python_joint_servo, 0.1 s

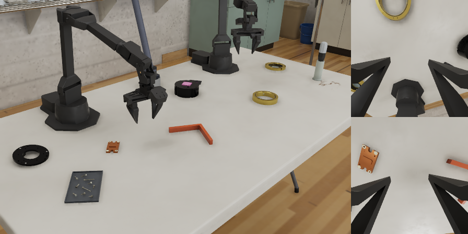R joints 16 3 111 0 66 26, 398 -372 97, 1 0 -100, 16 99 0, 66. L joints 31 -7 105 0 84 -1, 329 307 191, -2 0 -100, -53 -85 1, 66. Camera 1310 -1138 703, -63 63 -45, 70 71 2
right.servo_j([0.282, 0.060, 1.932, 0.000, 1.144, 0.446])
right.gripper.move(0.066)
left.servo_j([0.539, -0.128, 1.826, 0.008, 1.465, -0.026])
left.gripper.move(0.066)

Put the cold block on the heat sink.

right.servo_j([0.179, -0.005, 2.036, -0.004, 1.106, 0.566])
